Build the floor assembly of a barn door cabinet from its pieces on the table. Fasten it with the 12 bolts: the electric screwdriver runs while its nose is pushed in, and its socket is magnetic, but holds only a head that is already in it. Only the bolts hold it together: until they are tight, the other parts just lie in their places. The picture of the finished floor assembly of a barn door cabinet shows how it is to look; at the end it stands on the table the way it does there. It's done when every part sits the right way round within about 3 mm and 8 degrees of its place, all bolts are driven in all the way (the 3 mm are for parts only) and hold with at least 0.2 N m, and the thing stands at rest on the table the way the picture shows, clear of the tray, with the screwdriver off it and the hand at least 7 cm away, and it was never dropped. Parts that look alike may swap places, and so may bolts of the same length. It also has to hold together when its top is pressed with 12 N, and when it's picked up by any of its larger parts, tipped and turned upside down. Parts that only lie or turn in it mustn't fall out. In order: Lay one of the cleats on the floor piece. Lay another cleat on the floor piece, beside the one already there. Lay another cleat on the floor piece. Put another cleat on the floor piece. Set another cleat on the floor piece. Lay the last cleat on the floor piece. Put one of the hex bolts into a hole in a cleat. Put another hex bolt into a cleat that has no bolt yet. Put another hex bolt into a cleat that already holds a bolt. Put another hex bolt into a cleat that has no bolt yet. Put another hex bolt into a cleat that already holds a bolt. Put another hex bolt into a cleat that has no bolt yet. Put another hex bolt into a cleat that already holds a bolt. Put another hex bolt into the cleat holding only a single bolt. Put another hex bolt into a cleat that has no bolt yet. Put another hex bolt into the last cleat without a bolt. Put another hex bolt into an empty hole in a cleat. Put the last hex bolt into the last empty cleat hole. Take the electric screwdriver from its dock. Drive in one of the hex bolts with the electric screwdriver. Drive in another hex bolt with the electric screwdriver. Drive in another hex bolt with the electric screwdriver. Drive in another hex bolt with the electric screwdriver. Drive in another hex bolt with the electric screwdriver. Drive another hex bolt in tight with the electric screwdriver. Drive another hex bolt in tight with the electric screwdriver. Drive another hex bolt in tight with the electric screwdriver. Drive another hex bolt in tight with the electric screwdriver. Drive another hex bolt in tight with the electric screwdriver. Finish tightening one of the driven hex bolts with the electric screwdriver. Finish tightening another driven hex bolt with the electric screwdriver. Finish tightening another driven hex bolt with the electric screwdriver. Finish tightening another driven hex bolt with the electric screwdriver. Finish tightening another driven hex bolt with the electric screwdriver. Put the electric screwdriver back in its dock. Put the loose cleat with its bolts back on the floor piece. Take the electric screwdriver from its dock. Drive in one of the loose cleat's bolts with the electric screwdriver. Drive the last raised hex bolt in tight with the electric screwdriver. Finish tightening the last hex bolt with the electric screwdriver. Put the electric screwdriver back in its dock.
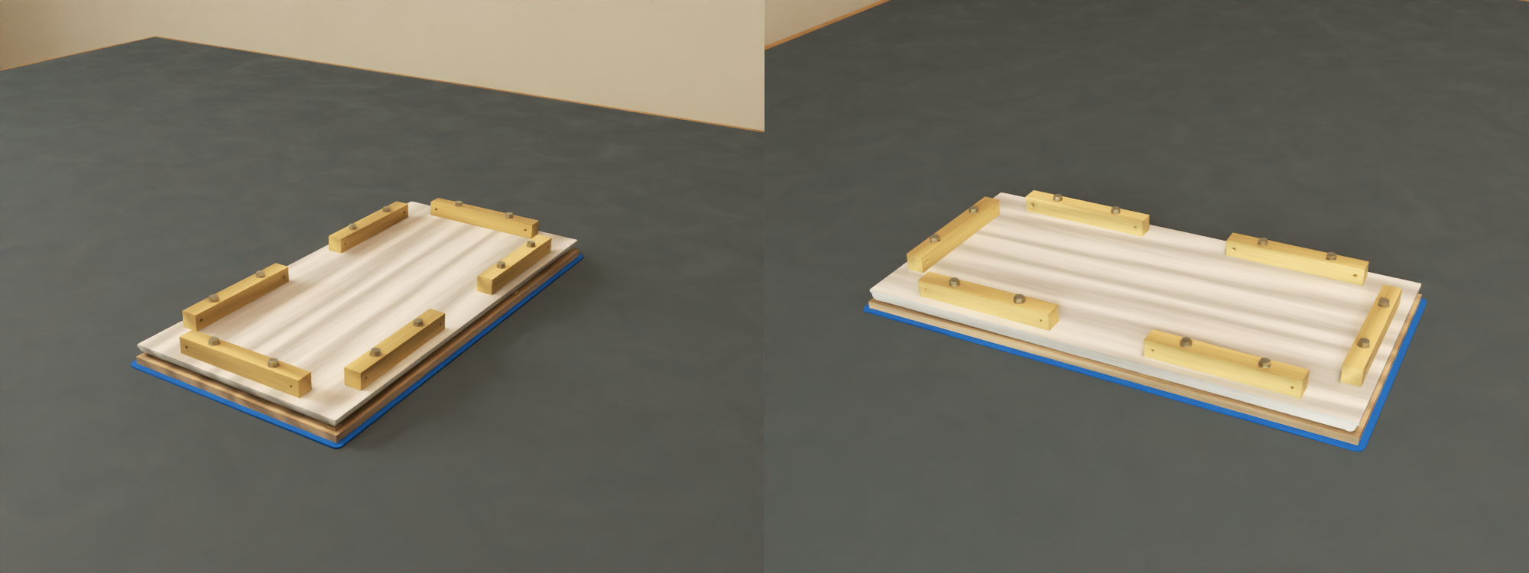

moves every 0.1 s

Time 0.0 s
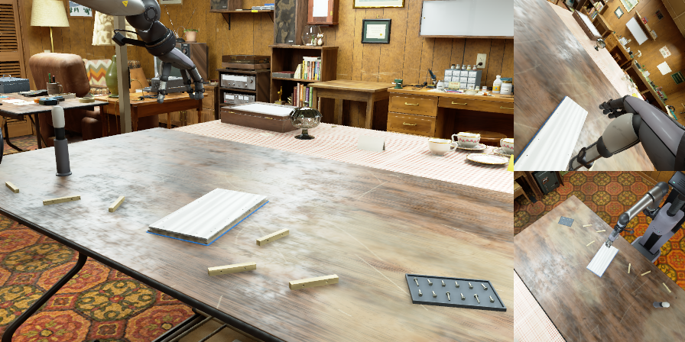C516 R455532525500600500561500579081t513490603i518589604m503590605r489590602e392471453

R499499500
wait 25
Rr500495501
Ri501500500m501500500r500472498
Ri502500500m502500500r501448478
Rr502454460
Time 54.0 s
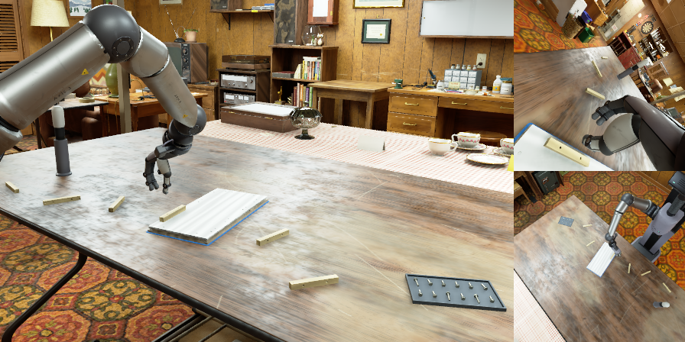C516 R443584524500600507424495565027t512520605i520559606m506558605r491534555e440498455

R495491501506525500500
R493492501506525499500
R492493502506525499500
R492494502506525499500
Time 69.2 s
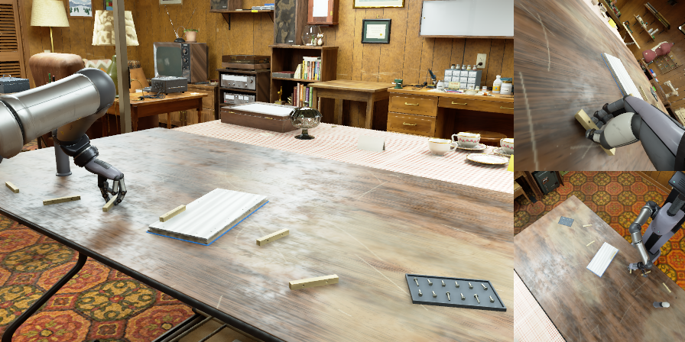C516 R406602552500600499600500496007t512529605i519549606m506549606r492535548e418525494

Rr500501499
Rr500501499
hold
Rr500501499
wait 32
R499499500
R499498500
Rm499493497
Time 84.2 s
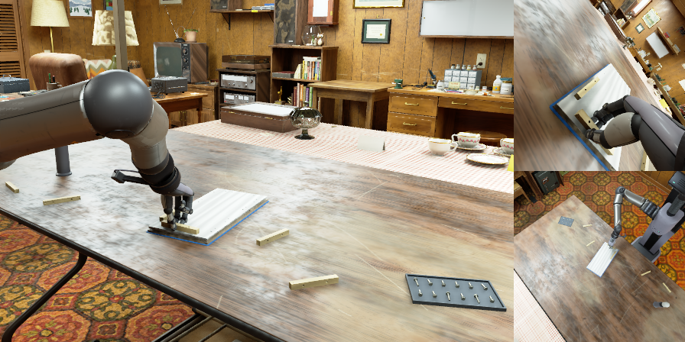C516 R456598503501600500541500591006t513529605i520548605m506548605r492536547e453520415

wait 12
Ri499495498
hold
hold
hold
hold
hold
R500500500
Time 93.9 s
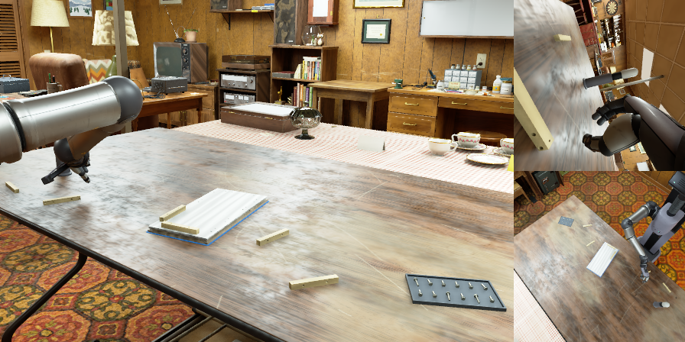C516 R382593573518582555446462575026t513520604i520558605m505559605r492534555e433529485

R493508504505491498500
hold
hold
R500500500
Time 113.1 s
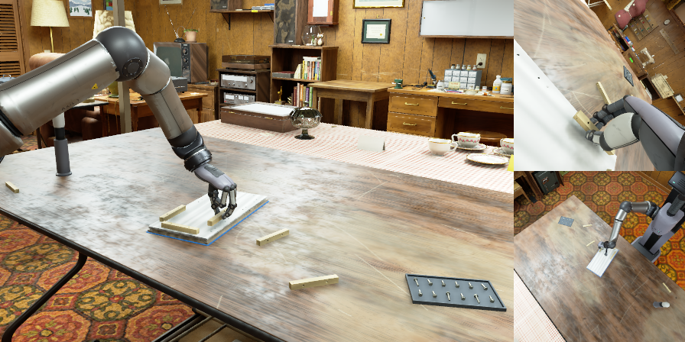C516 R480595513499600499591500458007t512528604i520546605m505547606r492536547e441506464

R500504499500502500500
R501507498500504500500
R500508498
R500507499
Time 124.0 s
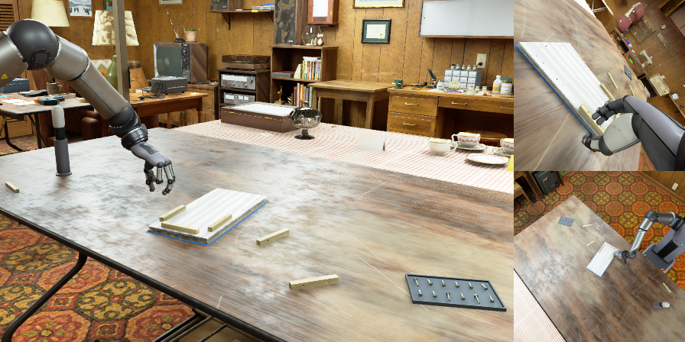C516 R437588534500600499591500459027t513520604i520559606m506559606r492534555e396503482

B487565500
B488560500
B489553500
B490545500
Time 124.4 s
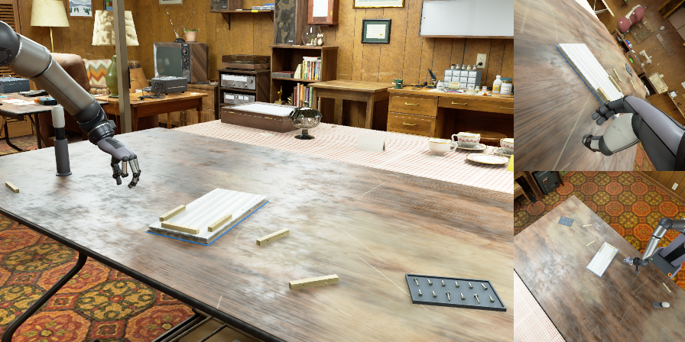C516 R415588545500600499591500459027t513520604i520559606m506559606r492534555e373503493

B492536500
B495526500
B497514500
hold
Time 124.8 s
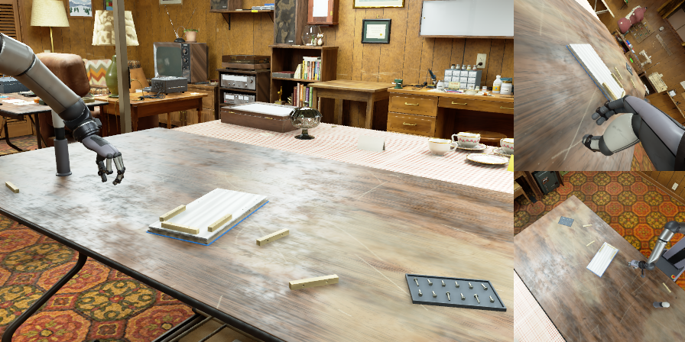C516 R407587549500600499591500459027t513520604i520559606m506559606r492534555e363503498

hold
hold
hold
hold
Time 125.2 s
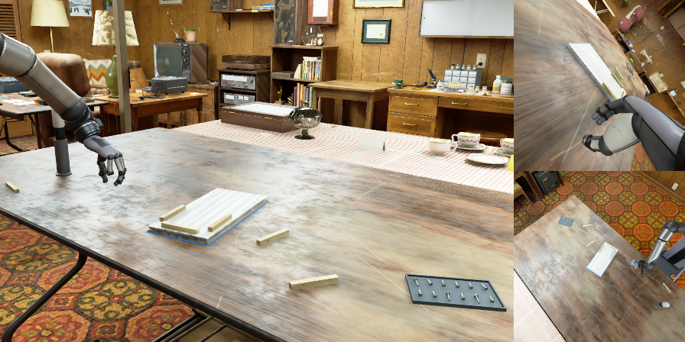C516 R407588549500600499591500459027t513520604i520559606m506559606r492534555e363503498

hold
hold
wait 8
R498498500499499500500
R497495501498497499500
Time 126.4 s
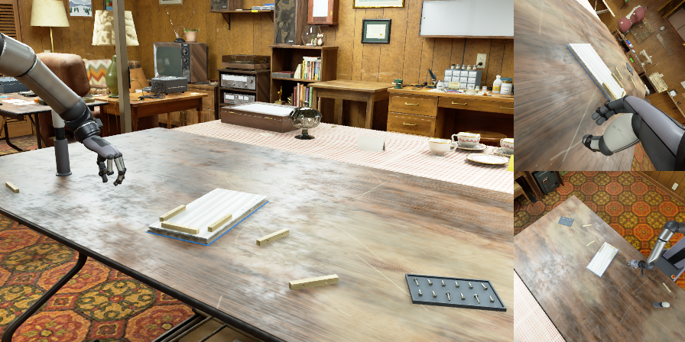C516 R407588549500600499592500460027t513520604i520559606m506559606r492534555e363503498

R494491503496493498500
R489486505494488497500
R483484508492484495500
R476484511491481494500
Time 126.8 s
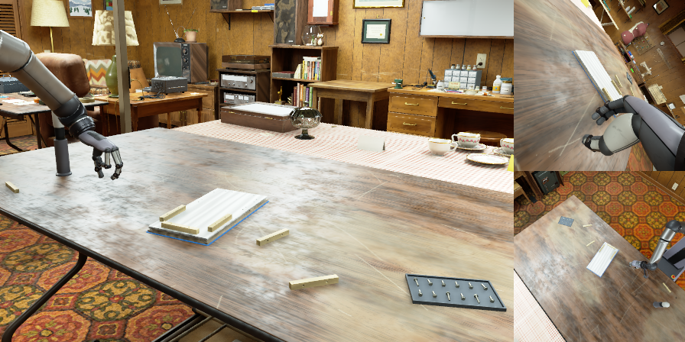C516 R405585550503600494595496469027t513520604i520559606m506559606r492534555e361501499

R469486515490479493500
R463490518490479493500
R457493521490478493500
R452497523491478493500
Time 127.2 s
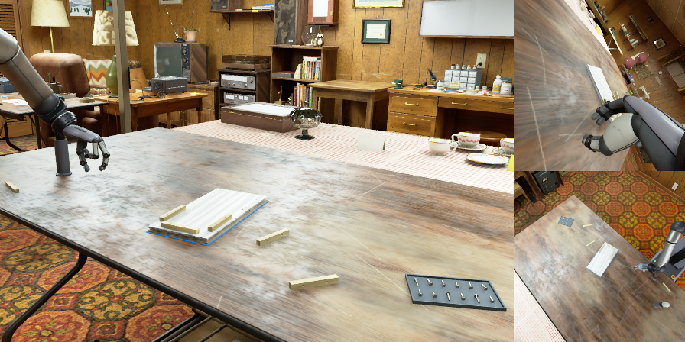C516 R395581555512598485599486492027t513520604i520559606m506559606r492534555e355496502

R448500525492478492500
R446504525492479492500
R446507526493479491500
R446510526493479491500
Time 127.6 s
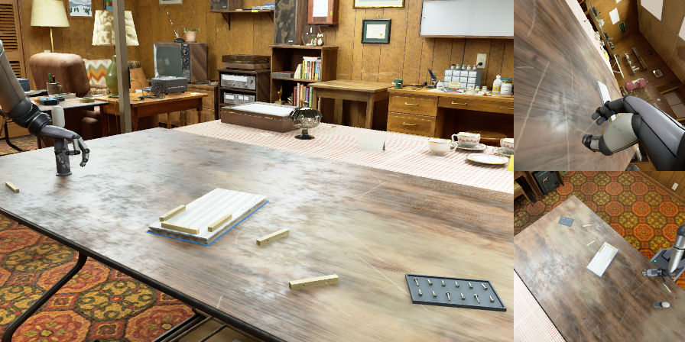C516 R378582564527594481595477520027t513520604i520559606m506559606r492534555e347494510

R448512525494478491500
R449513524494478490500
R452514522495478490500
R454516521495478490500
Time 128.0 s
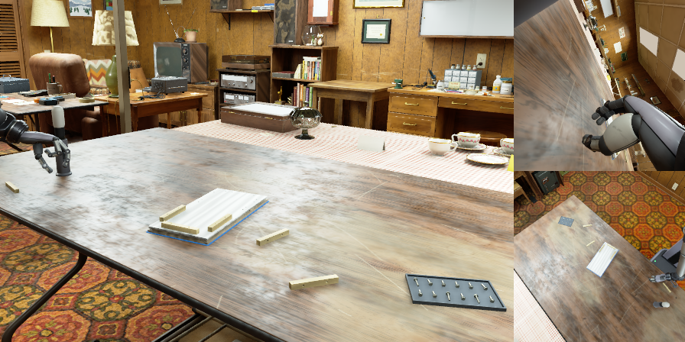C516 R365586570539590482587470540027t513520604i520559606m506559606r492534555e337495519

R458516519496478490500
R463516517496478490500
R469516513497478490500e486513516
R476516509497478491500e497515512
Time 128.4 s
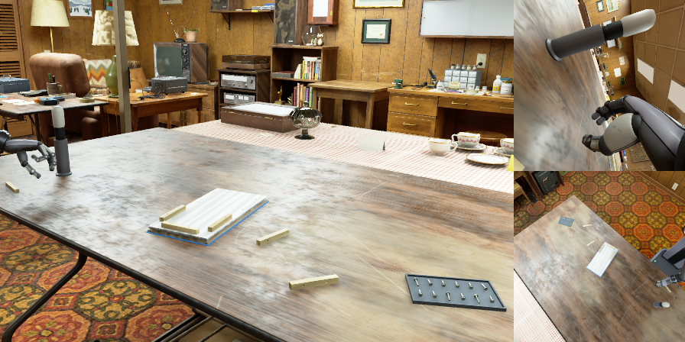C516 R352591577554584490569463563027t513520604i520559606m506559606r492534555e329499526

R483514506498481492500e505515508
R489511503499485494500e508513505
R493507501500490496500
hold
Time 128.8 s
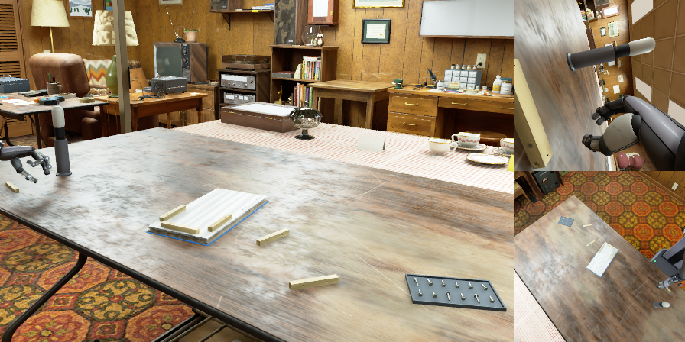C516 R349594578560580498555460573027t513520604i520559606m506559606r492534555e330503528

hold
R500500500500499499500
hold
hold
hold
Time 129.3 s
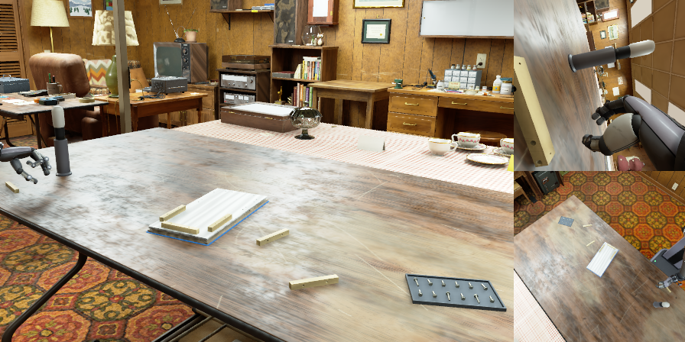C516 R349595578561579499554460574027t513520604i520559606m506559606r492534555e331504528

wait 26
Rt500498500i500502500m500502500
R494500500500501504500t500489500i500511500m500510500
R488500499501503509500t500488500i500511500m500511500
R480501499502504515500t500491500
R475502498502505520500
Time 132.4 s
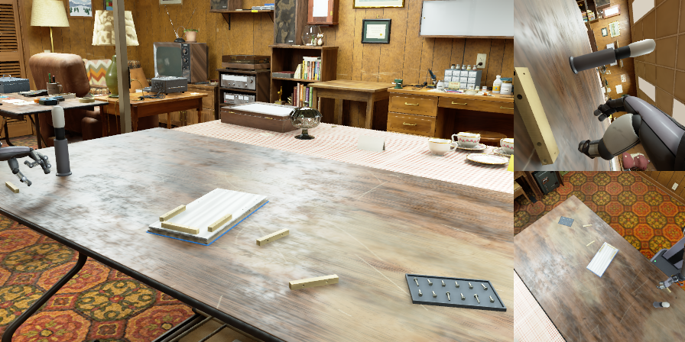C516 R346595578555583498558463573047t513509605i520569606m506569606r492534555e332503528

R472502498502505523500
R471503498502505525500
R470503499502504525500
R470503499502503526500
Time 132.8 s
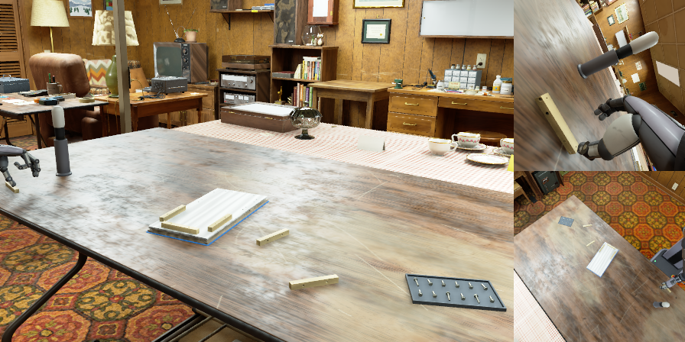C516 R337596578532595498569478568050t513508605i520570606m506570606r492534555e337502524

R470503499502502525500
R471503499501502525500
R476507500501501520500
R483512500501501514500
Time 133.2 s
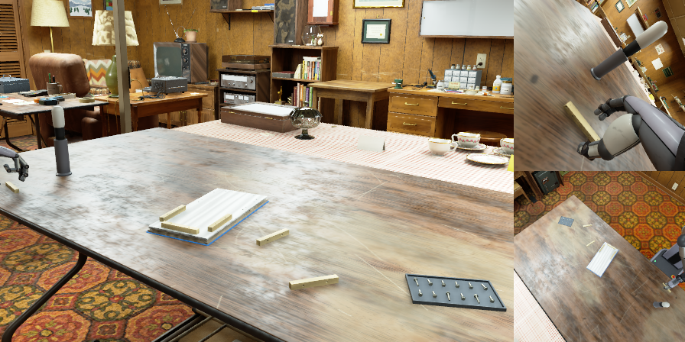C516 R327598578506600499575496567050t513508605i520570606m506570606r492534555e343503521

R488512498
R490508495
R489502492e501502501
R489497490
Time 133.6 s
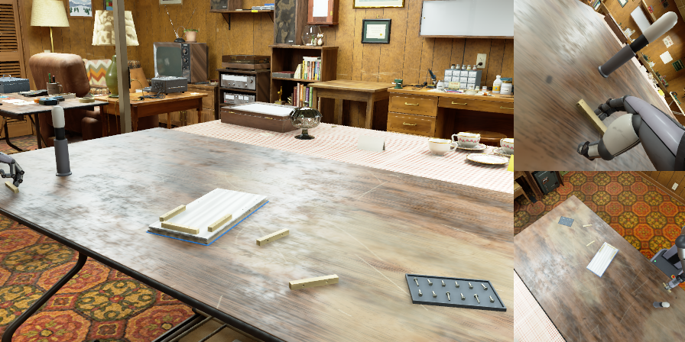C516 R323601577500600500575500566050t513508605i520570606m506570606r492534555e344505522

R491494492
R495491495
R502493503
R510495510
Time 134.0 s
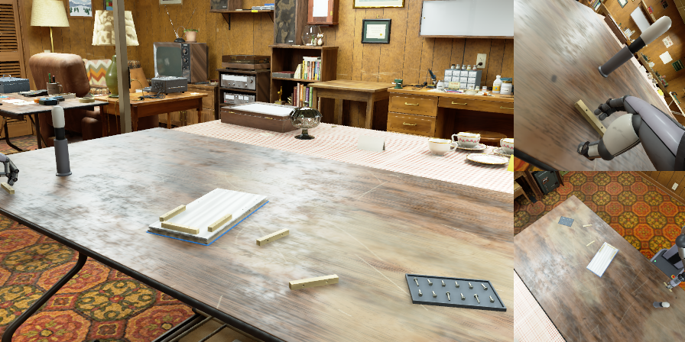C516 R321599575500600500575500566050t513508605i520570606m506571606r492534555e344504521

R512498512
hold
hold
hold
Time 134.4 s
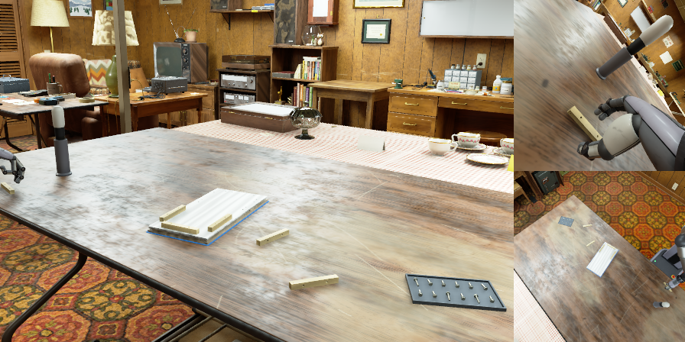C516 R324599578500600500575500566050t513508605i520570606m506571606r492534555e345504520

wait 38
Rt500502500i500499500m500498500
R499500501t500505500i500491500m500495500
R499501502t500505500i500490500m500495500
R498505504t500505500i500495500m500494500
